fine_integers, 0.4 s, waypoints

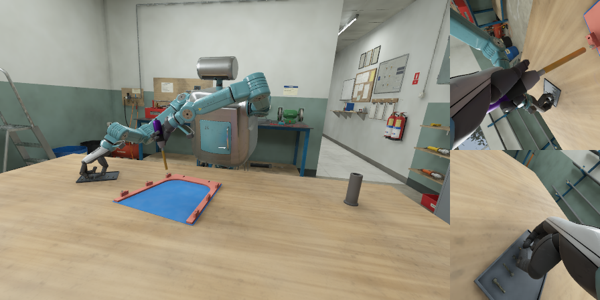R 673 -306 3, 6 6 -100, 84 -54 2, 0, tips 18 37 106, 18 57 108, 6 43 74. L 556 -116 168, 72 -49 -50, 65 72 23, 0, tips 66 -96 79, 21 -30 75, 5 -27 62. Base. Camera 1193 523 353, -89 -39 -24, -41 91 4
67253,-30558,332,-27291,-14954,-1295,0,1751,3664,10623,1842,5736,10770,633,4294,7363,55608,-11572,16847,8823,19004,-2033,0,6559,-9566,7900,2106,-2983,7518,520,-2724,6214,0,0,0

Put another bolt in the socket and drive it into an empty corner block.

67262,-30574,-253,-27294,-14951,-1293,0,1713,3724,10593,1812,5718,10763,629,4313,7325,55565,-11556,16913,8842,19044,-2024,46,6459,-9545,8011,2154,-2996,6705,554,-3226,5741,-4,1,1
